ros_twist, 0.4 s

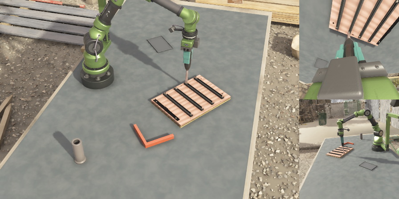R 447 57 172, -2 1 -100, -7 -100 -1, 30. Camera 716 -1380 1203, -23 71 -66, 96 29 -2

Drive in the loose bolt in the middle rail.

twist: {linear: {x: 0.000, y: 0.000, z: 0.015}, angular: {x: 0.00, y: 0.00, z: 0.08}}
gripper: {position: 0.000}
